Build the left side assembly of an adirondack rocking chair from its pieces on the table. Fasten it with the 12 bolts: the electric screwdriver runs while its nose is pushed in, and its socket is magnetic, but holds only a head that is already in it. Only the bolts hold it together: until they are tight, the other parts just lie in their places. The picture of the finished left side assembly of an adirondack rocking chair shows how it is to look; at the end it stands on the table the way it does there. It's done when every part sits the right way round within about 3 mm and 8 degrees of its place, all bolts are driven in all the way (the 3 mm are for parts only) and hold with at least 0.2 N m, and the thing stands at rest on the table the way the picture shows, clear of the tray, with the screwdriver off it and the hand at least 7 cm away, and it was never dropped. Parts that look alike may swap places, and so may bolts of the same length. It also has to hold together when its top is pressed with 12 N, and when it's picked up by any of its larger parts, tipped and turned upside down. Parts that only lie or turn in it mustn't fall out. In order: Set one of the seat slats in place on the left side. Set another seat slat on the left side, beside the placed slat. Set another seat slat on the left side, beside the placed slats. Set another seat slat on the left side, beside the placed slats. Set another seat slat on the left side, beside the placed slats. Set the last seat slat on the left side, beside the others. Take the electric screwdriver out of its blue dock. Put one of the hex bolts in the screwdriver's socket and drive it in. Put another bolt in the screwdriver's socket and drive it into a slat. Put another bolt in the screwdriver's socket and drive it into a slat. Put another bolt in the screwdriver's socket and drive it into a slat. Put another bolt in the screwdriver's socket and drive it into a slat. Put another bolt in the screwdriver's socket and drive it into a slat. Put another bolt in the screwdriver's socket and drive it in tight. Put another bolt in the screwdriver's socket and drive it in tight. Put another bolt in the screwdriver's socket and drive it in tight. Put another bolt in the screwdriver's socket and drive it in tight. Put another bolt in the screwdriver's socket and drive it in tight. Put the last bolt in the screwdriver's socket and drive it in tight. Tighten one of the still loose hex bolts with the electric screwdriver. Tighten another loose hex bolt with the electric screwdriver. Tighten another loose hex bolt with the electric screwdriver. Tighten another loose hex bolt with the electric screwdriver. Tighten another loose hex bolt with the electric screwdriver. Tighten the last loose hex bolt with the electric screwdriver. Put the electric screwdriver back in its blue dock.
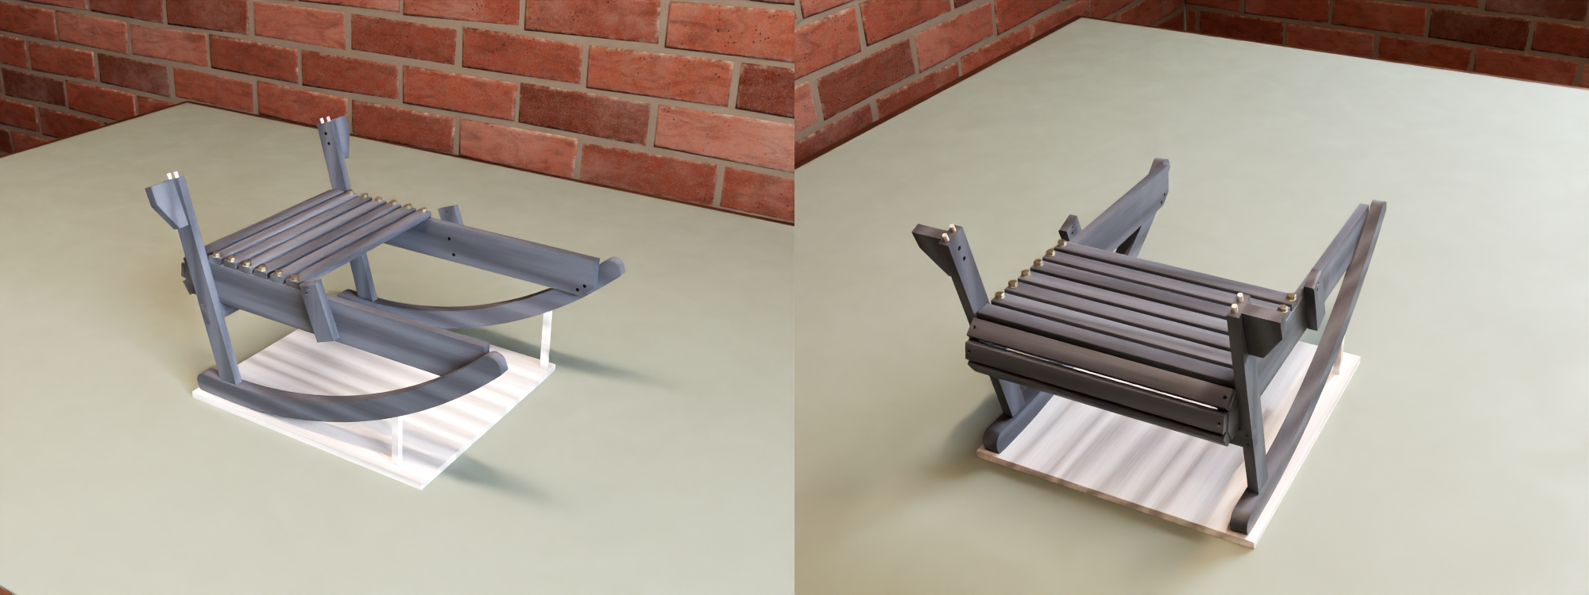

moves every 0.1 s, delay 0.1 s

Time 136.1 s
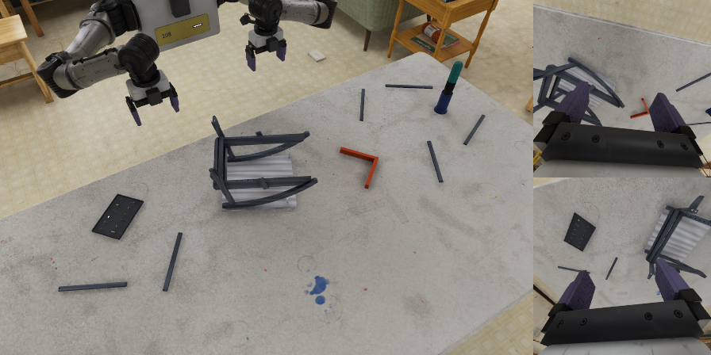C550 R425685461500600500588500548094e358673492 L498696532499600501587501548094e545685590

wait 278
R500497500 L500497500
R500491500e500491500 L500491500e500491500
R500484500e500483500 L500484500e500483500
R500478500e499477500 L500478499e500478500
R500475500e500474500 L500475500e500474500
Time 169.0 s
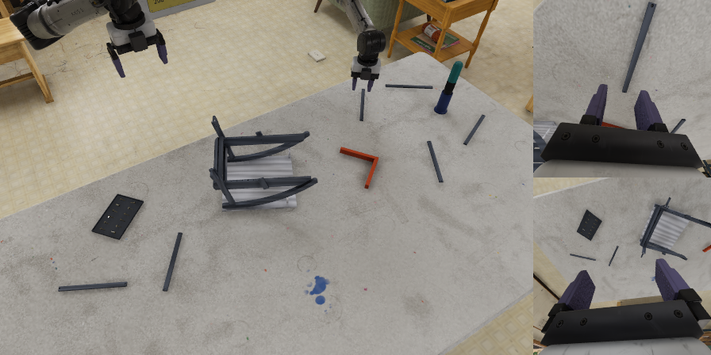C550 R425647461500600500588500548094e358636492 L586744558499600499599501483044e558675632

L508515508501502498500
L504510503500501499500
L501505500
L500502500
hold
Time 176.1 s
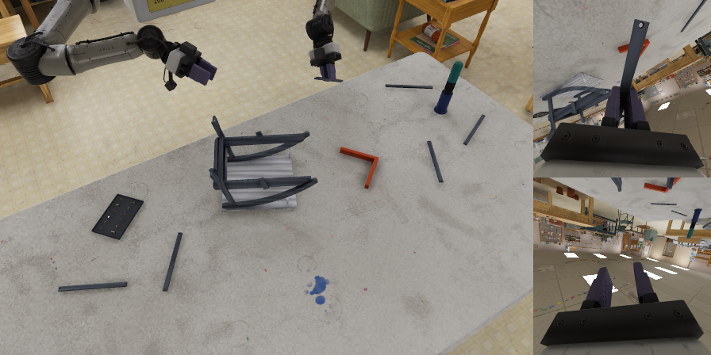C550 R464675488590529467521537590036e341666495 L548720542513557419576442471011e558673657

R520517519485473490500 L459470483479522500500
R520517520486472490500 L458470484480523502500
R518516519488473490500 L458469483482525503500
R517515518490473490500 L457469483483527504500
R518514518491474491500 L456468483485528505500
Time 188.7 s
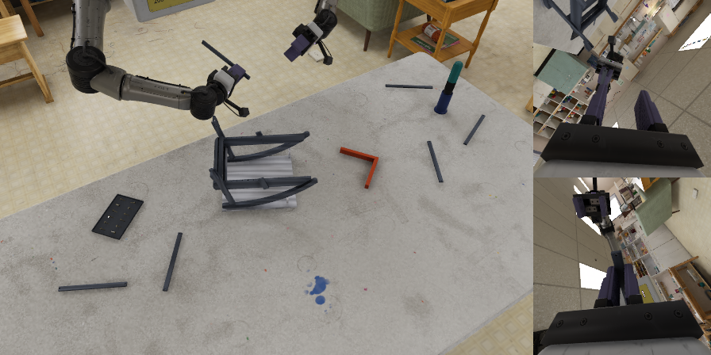C550 R475694522545505589467594511011e377670493 L523693539449508415536412470044e559664656

R476503508488478489500 L531516515500482485500
R479503506489481491500 L528514512502484486500
R482502505491483492500 L524512511503486488500
R484502505492485493500 L520512511504489490500
R486502505492487494500 L518511510504490490500
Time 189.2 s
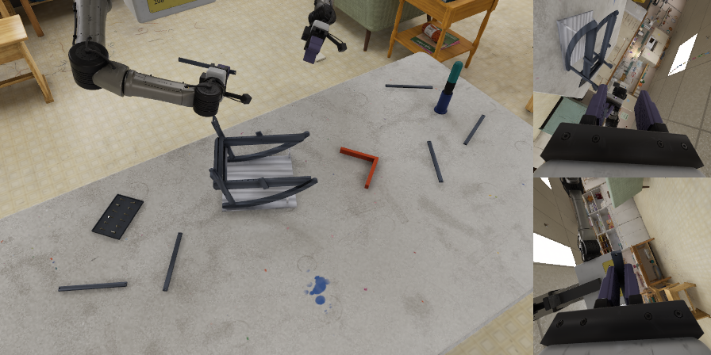C550 R464695525514519597485597483011e379667493 L537701547479521405521406475044e556668669

R485502505492487493500 L521511511504490489500
R480503506490482491500e502489499 L530516517509487486500
R475504506488478490500 L540521523515484481500
R473505506486476489500 L544523525519484480500
R472505506485474487500 L544525525522487482500
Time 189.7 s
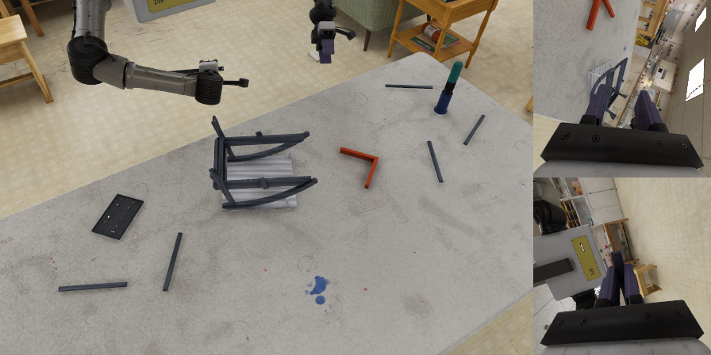C550 R452698529485539591511592463011e380662492 L555710557512543410501410457044e553667676

R472505505485473487500 L541526525524490485500
R473504504485474487500e496482498 L538524525525493487500
R473504503485474487500 L537523526526496491500
R473504502485474488500 L536523526527499494500
R474504502485474488500 L538523527528502497500
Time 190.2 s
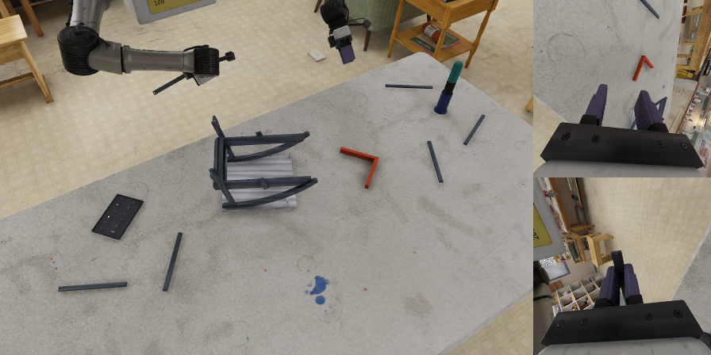C550 R437700531460568561553572455011e376653491 L577723571533574441490441420044e554665676

R475505503485474487500 L538525529528504500500
R476505503486475487500 L537524530527507504500
R477504503486476488500e488486499 L536523530526510508500
R481503502488479490500 L534521527523512510500e503513478
R485503501490483492500 L532520523520512511500
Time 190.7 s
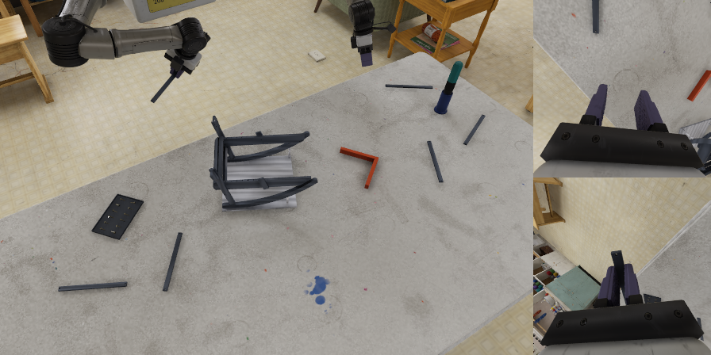C550 R425702532458588522583547469011e371648491 L595735585521595476480480404044e555668670

R489503502494488495500 L526520520516510511500
R493500501496493496500 L522513516512508509500
R498500500498497498500 L516509511508506507500
L510505506505504504500
R500500500 L505503503503502502500
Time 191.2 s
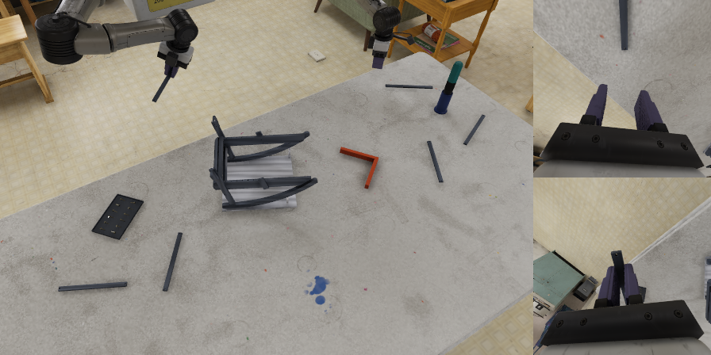C550 R421703532463593508590538480011e368646491 L608743594501600497466498406044e557677656

hold
hold
hold
L500500501
hold
hold
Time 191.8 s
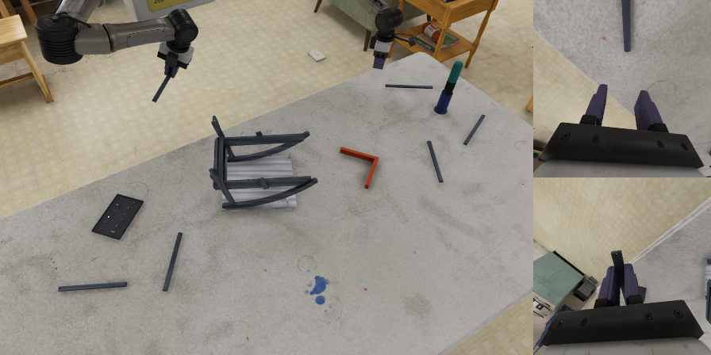C550 R421703532463592508590538479011e368646491 L608743595500600498465498406044e557677656

B504500502
B513500507
B525500515
B537500522
R502499498 B547499527
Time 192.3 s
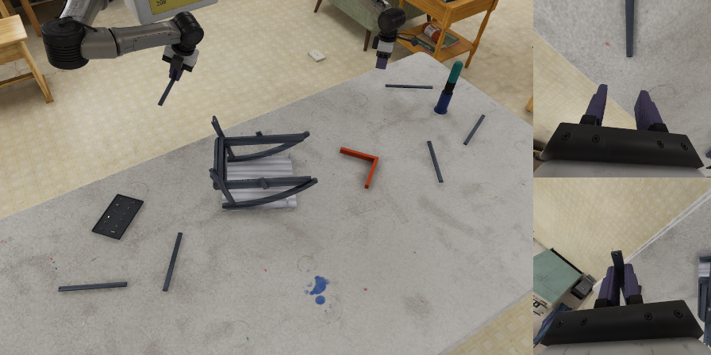C550 R427703527462592507591538482011e373646485 L612743595501600498468499405044e558677654

B555497531
B561496534
B563495536
B562493536
B559491534
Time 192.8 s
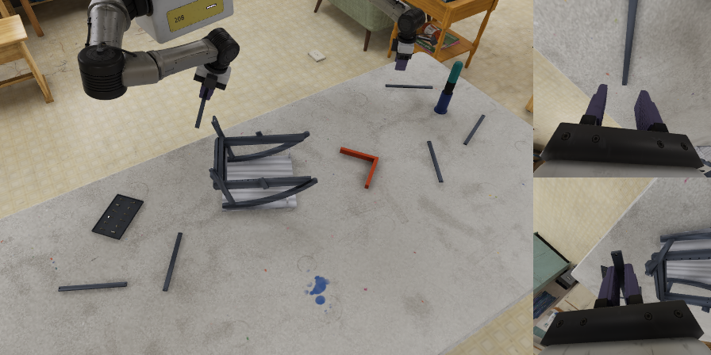C550 R457703498462592501592538495011e411646448 L631743591501600498482498402044e570677643

B553491531
B544492527
B534492521
B523494514
B511497506
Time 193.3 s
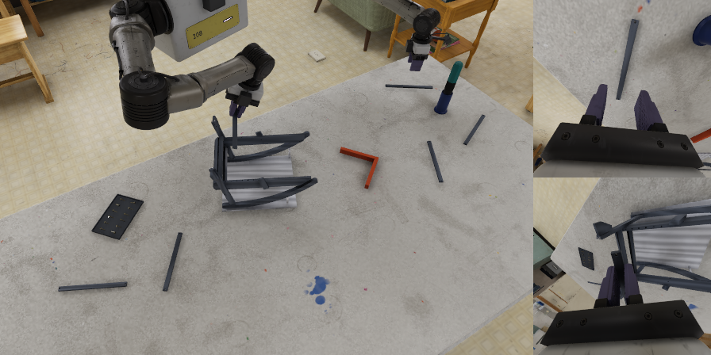C550 R476703480462592498592538504011e435646427 L641743589501600498491498400044e575677635

hold
hold
hold
hold
hold
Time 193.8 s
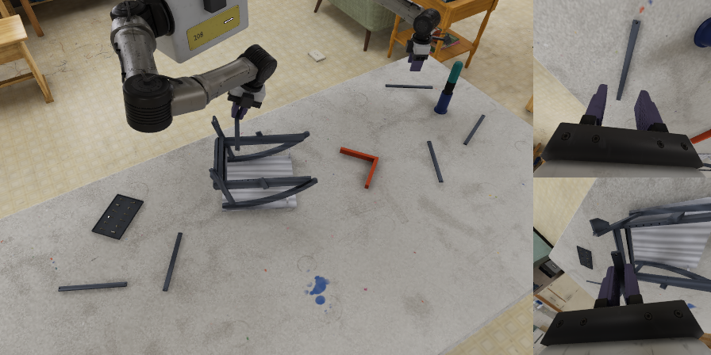C550 R476703480462592498592538504011e436646426 L641743590501600498491498400044e575677635

hold
hold
hold
hold
hold
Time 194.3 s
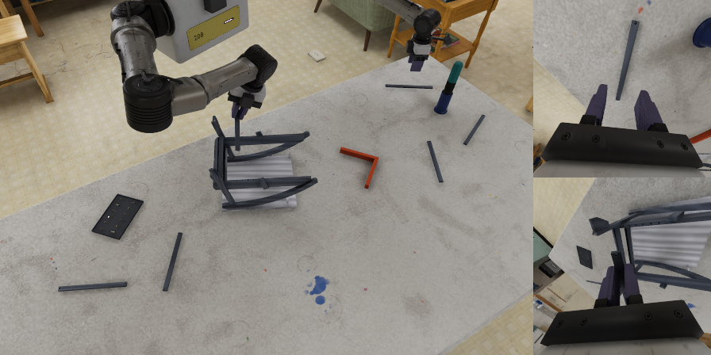C550 R476703480462592498592538504011e436646426 L641743589501600498491498400044e575677635

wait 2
R500501500
R500504500
R499510500 L501502499
R498517500 L501505499
R495523500 L500508498
R493526500 L500510498
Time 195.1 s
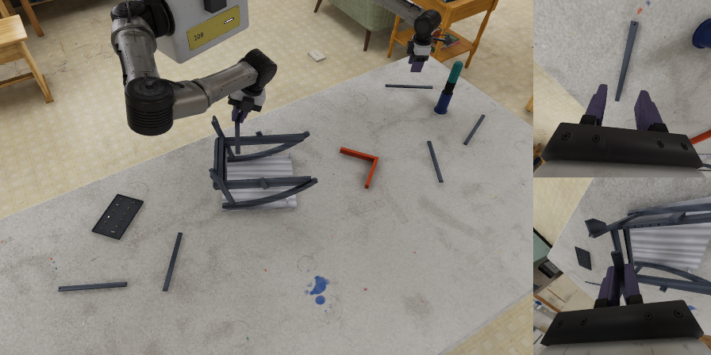C550 R476709480462592498592538504011e436650426 L641745589501600498491498400044e575678634

R491527499 L500510498
R491525499 L500509499
R492521500 L500506500
R495514500 L501503500
R497507500
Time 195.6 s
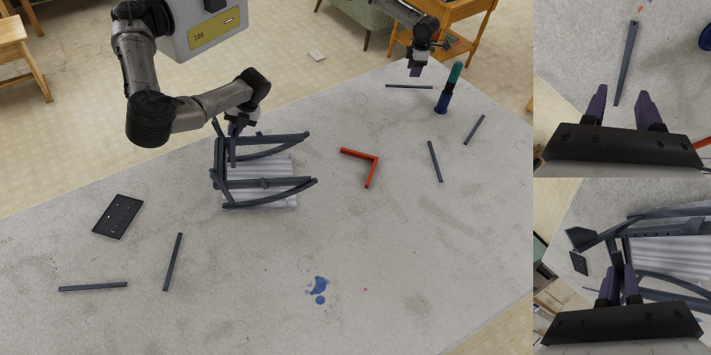C550 R472721480462592498592538504011e434657426 L641749588501600498491498400044e575680632

R498503500
hold
hold
hold
hold
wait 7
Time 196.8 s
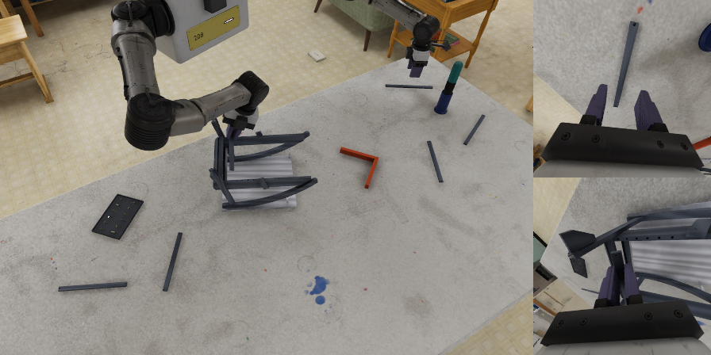C550 R471723480462592498592538504011e433659426 L641749588501600498491498400044e575680632

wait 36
L500500500500501500484
R499502500 L500503500
R498505499 L500508499
R495509499500501501500 L500515499500502500500
R493512499 L499520498500503500500
R492514499e496505499 L499522498500502499500
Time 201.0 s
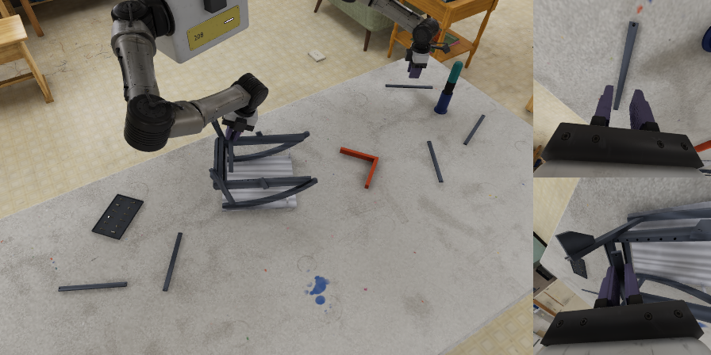C550 R469726480461592498592539503011e432661426 L641754588501600498488498401028e575683629

R493514499501500500500 L499521498500502499500
R495511500 L499517499
R497508500 L499513500
R498507500 L500511501
R499506500 L500510501
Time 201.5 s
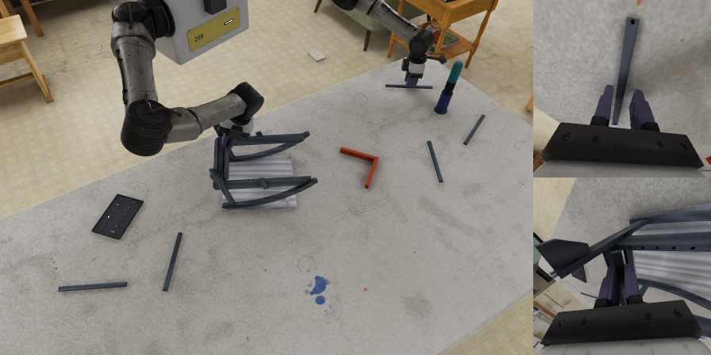C550 R466732480461592499592539503011e430663425 L641763587502600498486498401028e575687627

R500505500 L499508500
R500503500 L500505500
R500502500
hold
R500501500 L500500500
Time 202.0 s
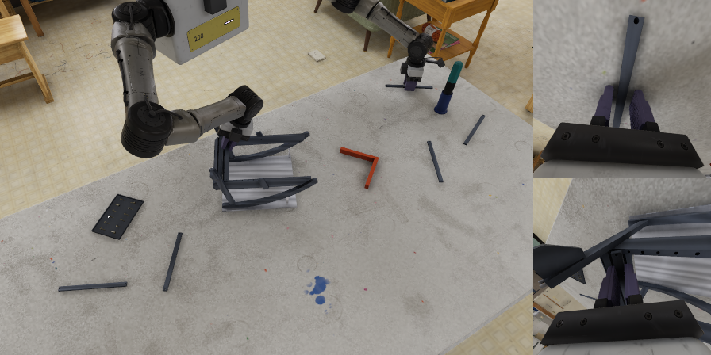C550 R466734480461592499592539503011e430665425 L641766588502600498486499401028e574689626

R500501500500500500514 L500500500500500500472
R500500500500500500509
hold
hold
hold
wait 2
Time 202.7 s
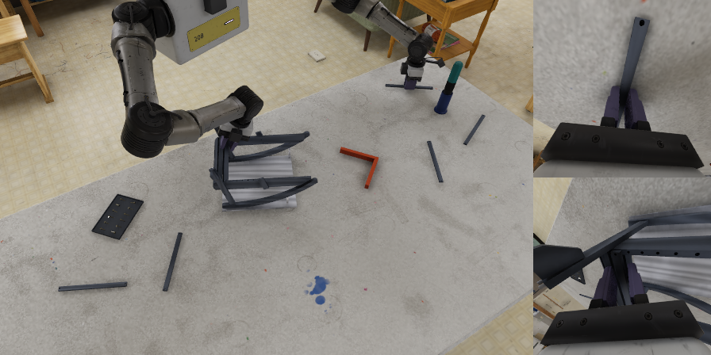C550 R466734480461592499592539504020e430665425 L641766588502600498486499401012e574689626

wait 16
L500499500
R501498500 L500497500
R503493500 L500492500
R504487501 L501486500
R506482501500501500500 L499478498499501499500e501485511
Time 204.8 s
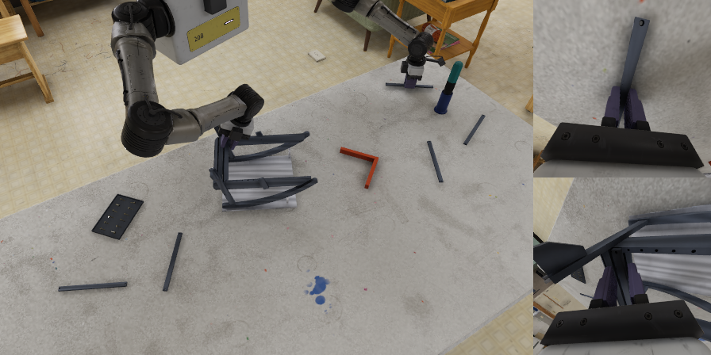C550 R467731480461592499592539503020e431663425 L641763588502600498486499401011e575687627

R508478500502502500516 L495472495498501497500
R511476501505505499500 L491469489497500493500
R512475502509508497500 L486470483495501490500
R515477502514513496500 L480471476492502486500
R519481502518518495500 L475473470490502483500
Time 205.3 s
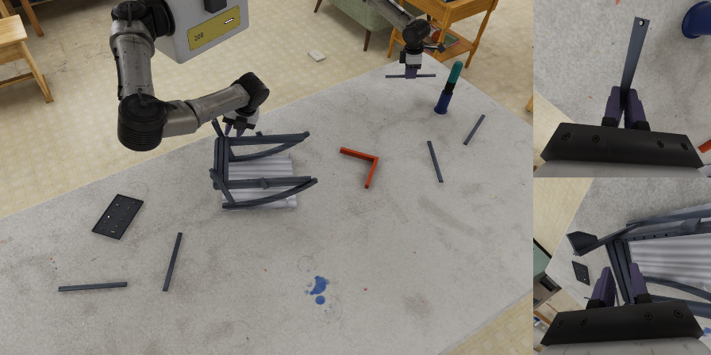C550 R473719481466593516594535496035e427658424 L635746580518598490484493402011e573677640

R523484501521521495500 L472474465487504482500
R526483500523522494500 L471475462485505481500
R529482499523522494500 L471475462483506483500
R530481499522522495500e488508500 L472476464482508485500
R533479499521522496500 L472475465482509487500
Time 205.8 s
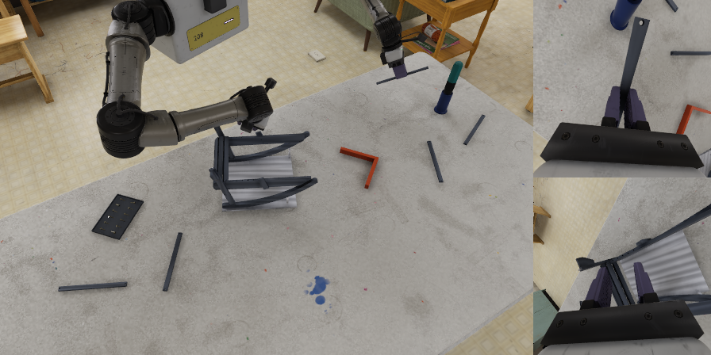C550 R488709481491578562590532472036e417663423 L619732560546580462469474409011e569670650

R536478497522523497500 L469474464480511488500
R539476495523523497500 L468474464480512489500
R540474494523523497500 L469476465481513491500
R543472494523524497500 L470476464480515494500
R545471495523524498500 L468477463480518495500
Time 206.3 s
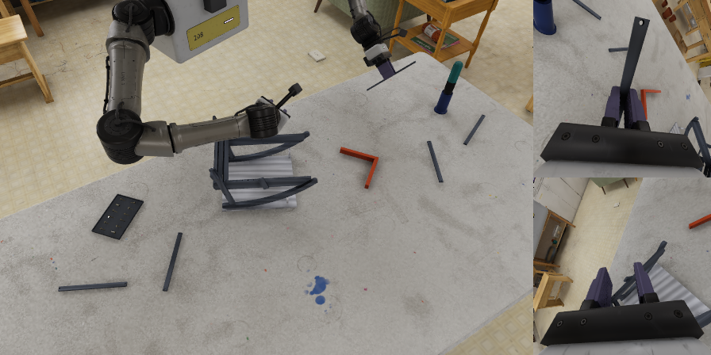C550 R509695478528545585576544452036e417670424 L602719541544551426444452433011e567671652

R547470494524524498500 L466477464481519496500
R547470492524523499500 L466476465482520498500
R545472492521521499500 L466475465483521500500
R542475495518518499500 L464474464484523501500
R535481500515514500500 L464475465486524502500
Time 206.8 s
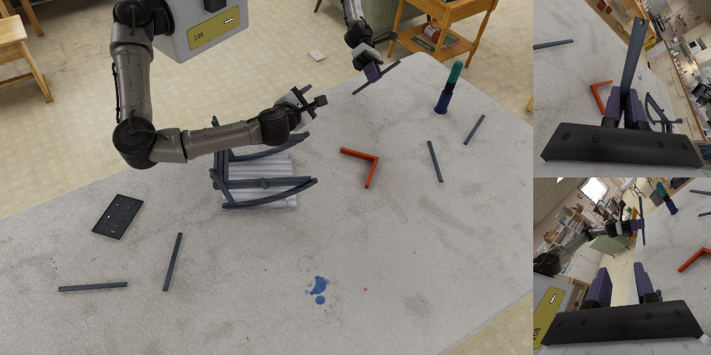C550 R532680474560512579557562447036e422677427 L584707523516524404426439473011e567678648

R528487503511511500500e516504504 L466476469489524503500
R521491504507508500500 L468477472491524503500e519488470
R515494505504504500500 L468477471493526504500
R509498505502502500500 L466478470495528504500e518492459
R505500503 L466477470496529504500
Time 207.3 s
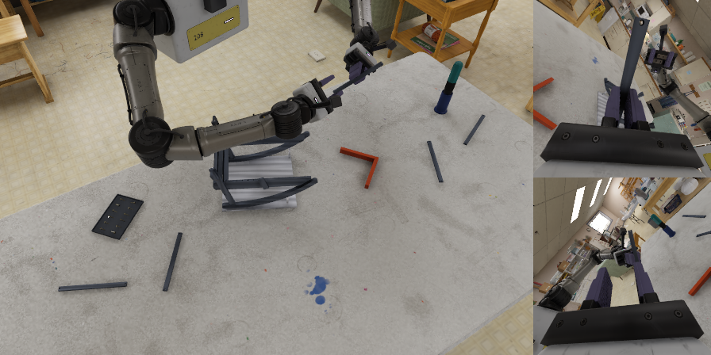C550 R545674476572500570549571450036e431679429 L563692505463503407430433525011e578675628

L468479472497527505500
L474483478499522504500
L480488484500517502500
L487491489500512501500e505494476
L492494493500507501500
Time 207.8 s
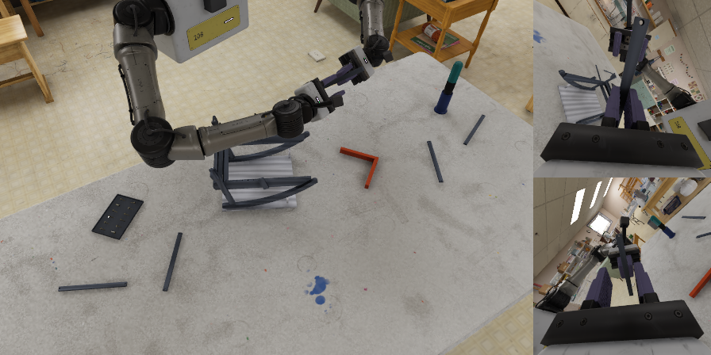C550 R545674476572500570549571449036e432679430 L550684494431498428449430550011e583672608

hold
hold
L500500500500500500500
hold
hold
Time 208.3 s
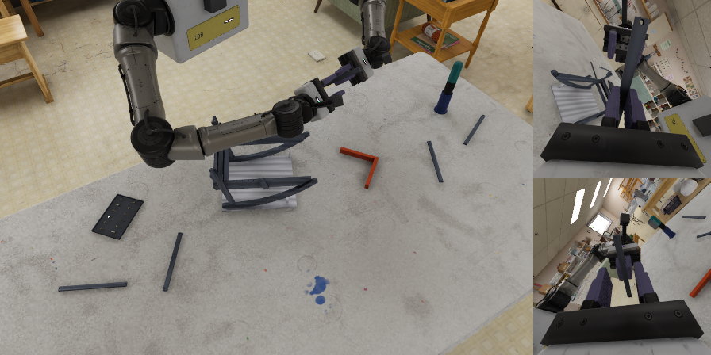C550 R545674476572500570549571449036e432679430 L549683493429498430451430552011e584672606

hold
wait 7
R501500501
R503500504
R507500508
R511500512
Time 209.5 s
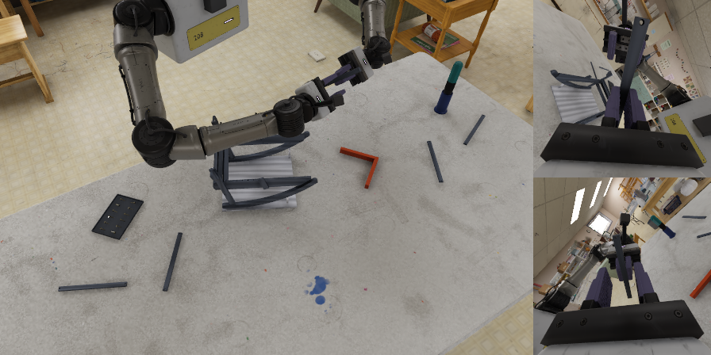C550 R546674478572500570549571449036e433679430 L549683493429498430451430552011e584672606

R513500514
R513499514
R512499514
R512500513
R510500510
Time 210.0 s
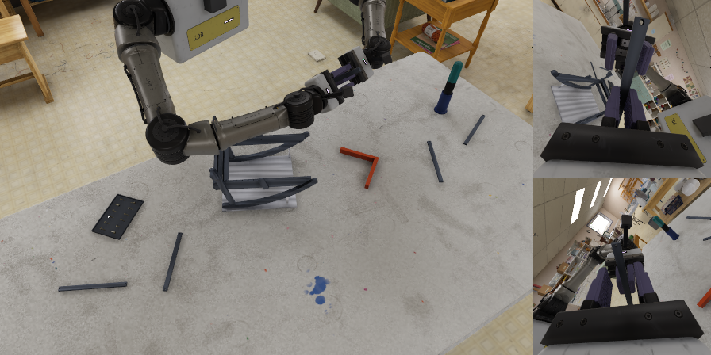C550 R553674485572500570549571449036e441679433 L549683493429498430451430552011e584672606

R508500507
R505500505
R503500504
hold
hold
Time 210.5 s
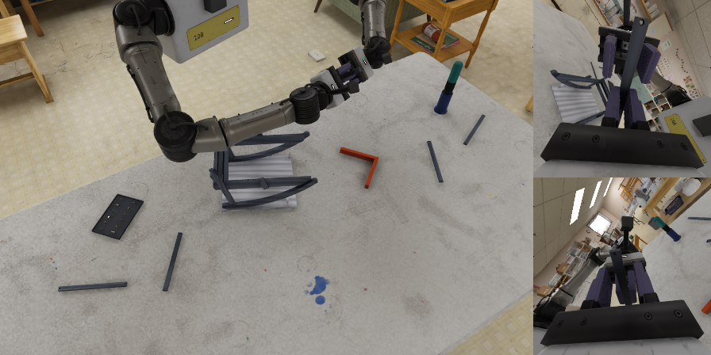C550 R556674488572500570549571449036e445679434 L549683493429498430451430552011e584672606

R500500500500499500464
hold
hold
hold
hold
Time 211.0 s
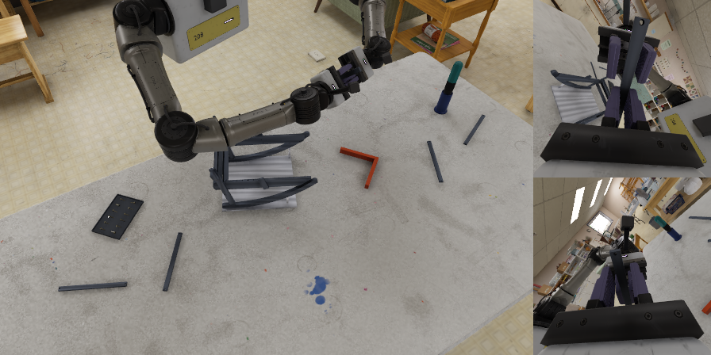C550 R556674488571500570550571450018e445679434 L549683493429498430451430552011e584672606

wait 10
L500500500500500500523
hold
hold
hold
hold
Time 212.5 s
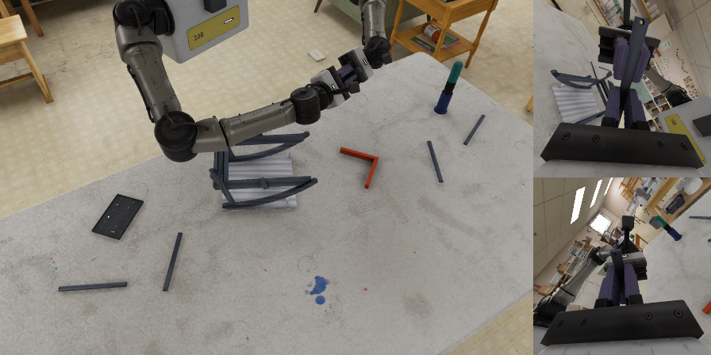C550 R556674488571500570550571450011e445679434 L549683493429498430451430552016e584672606

hold
hold
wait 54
R499500500 L501499501
R497500498 L503499504
R493501496499499500500 L507500507
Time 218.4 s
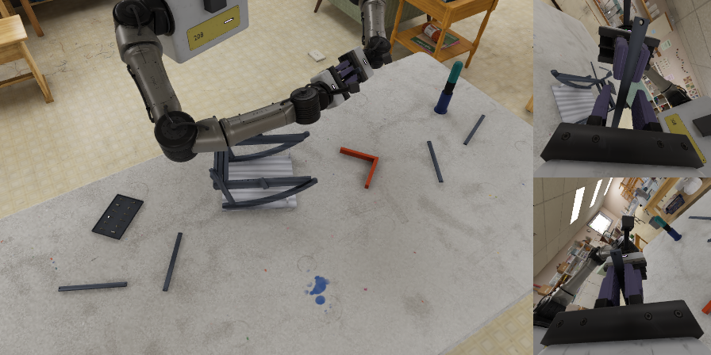C550 R556674488571500570550571450011e445679434 L549683493429498430451430551034e584672606

R487503496496495499500 L513502512500501499500
R482506498493491499500 L520503516501501497510
R478509501490488498500 L528505521504501494500
R475512504487484498500 L533506524506502491500
R472516508483479497500 L539509527508502487500e501478515
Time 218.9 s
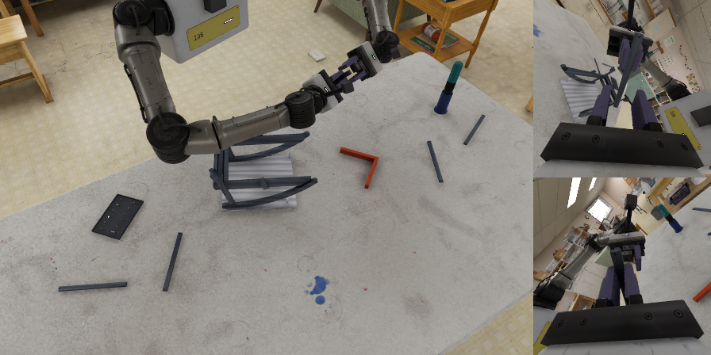C550 R547678487560508580559563449011e439677431 L560685502428506431447431550040e584667615

R470518511480476497500 L543511528510502484500
R471518513479476497500 L546510529513502482500
R472518512480477498500 L546510528515501482500
R471519511479476499500e509479499 L546511528516500482500
R471519511479475499500 L544511527517500483500
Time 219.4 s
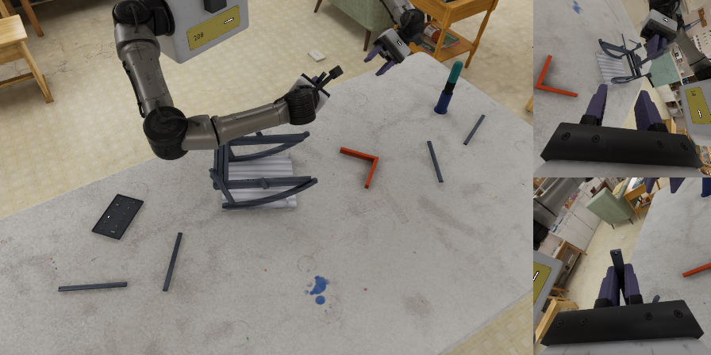C550 R531688493524538589581543460011e442669430 L584691517434542438428441537044e584656620

R471518510479476498500 L544511527517498483500
R472518509479477499500 L544512527518497483500
R471519509479477500500 L546512528520496483500
R471519509479477500500e514478503 L548511528521494483500e502485493
R471518508479477500500 L550511528521492482500
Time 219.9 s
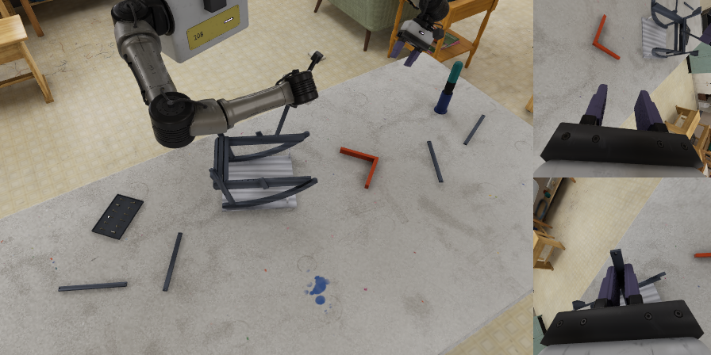C550 R515698498488570570594530485011e448659431 L609697533456578457411457515044e584649619

R472516508479478500500 L549510528522491482500
R471516507478478500500 L546509528521490483500
R471517506477478501500 L542508527520490484500
R472516506477479501500 L536507523517491487500
R474514506479480501500 L528506517513493490500e502493487
